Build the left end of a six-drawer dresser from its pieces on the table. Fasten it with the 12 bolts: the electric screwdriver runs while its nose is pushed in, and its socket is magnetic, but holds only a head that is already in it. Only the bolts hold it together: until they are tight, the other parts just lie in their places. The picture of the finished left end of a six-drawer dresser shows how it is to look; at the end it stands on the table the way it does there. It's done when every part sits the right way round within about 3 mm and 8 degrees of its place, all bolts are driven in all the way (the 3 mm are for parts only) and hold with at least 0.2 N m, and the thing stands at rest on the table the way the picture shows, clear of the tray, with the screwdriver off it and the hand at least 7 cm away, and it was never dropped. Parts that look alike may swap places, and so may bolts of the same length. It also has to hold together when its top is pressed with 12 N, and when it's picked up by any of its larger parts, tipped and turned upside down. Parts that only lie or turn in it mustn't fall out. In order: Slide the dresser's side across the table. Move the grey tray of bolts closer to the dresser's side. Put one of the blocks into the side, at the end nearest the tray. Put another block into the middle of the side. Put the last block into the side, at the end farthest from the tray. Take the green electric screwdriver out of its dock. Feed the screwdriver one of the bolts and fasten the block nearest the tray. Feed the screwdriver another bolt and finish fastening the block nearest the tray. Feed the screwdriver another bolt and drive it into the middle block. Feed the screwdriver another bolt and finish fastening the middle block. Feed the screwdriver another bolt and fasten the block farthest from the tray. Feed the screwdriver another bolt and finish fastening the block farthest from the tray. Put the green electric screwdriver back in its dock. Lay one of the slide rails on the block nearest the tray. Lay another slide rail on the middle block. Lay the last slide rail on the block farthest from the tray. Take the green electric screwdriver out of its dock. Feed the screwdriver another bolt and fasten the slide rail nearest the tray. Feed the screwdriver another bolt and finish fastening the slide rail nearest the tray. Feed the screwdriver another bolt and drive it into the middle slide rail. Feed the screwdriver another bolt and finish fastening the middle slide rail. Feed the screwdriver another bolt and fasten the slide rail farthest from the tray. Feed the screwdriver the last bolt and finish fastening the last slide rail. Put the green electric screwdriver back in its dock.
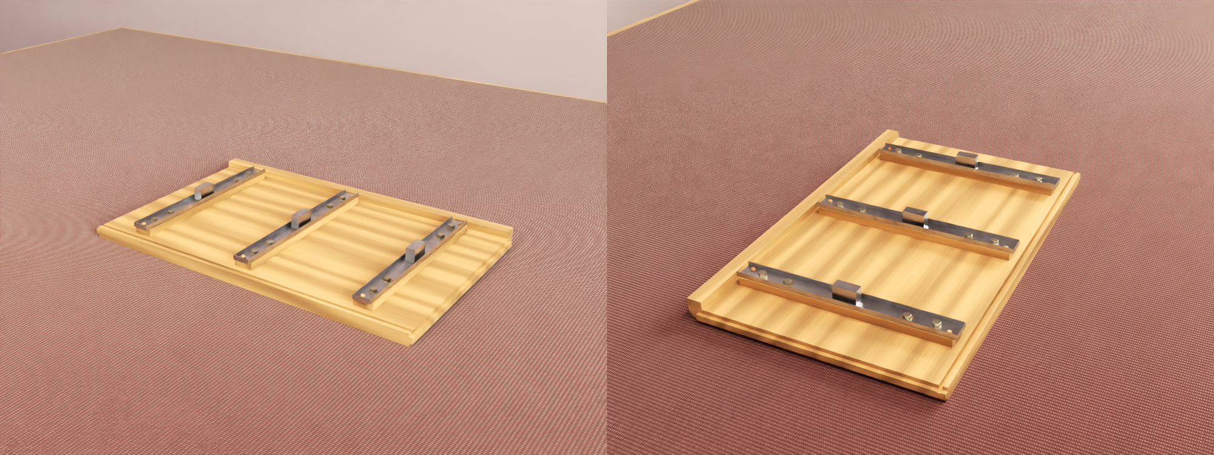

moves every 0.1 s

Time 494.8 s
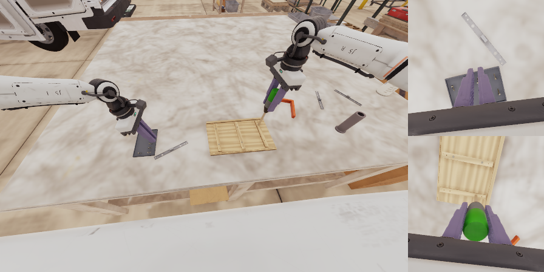C555 R570607358498600501486499599038e609539293 L443632334524597499498500400009e390530278

R501505499
hold
hold
R500504500
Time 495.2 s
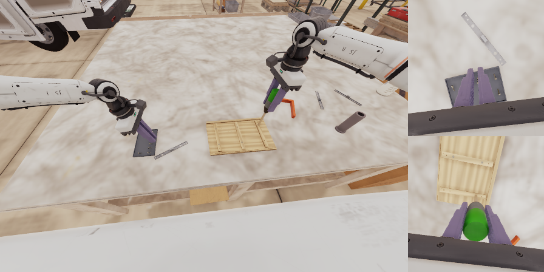C555 R570608358497600501486499599038e609539292 L443632334524597499498500400009e390530278

R500505500
hold
hold
hold
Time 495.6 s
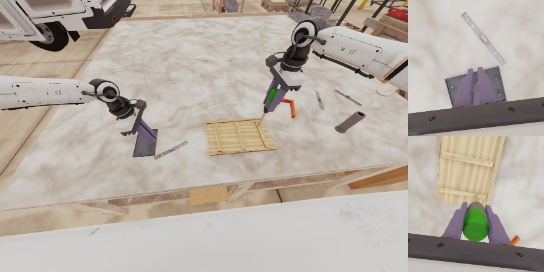C555 R570608358498600501486499599038e609539293 L443632334524597499498500400009e390530278

hold
R500505499
hold
hold
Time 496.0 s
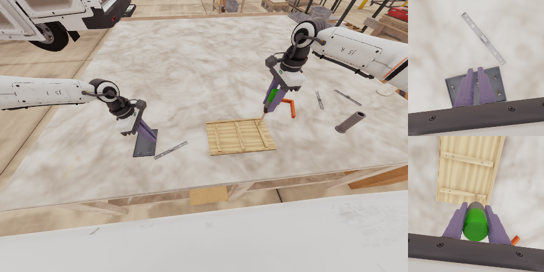C555 R570608358498600501487499599038e609539293 L443632334524597499498500400009e390530278

hold
hold
hold
hold
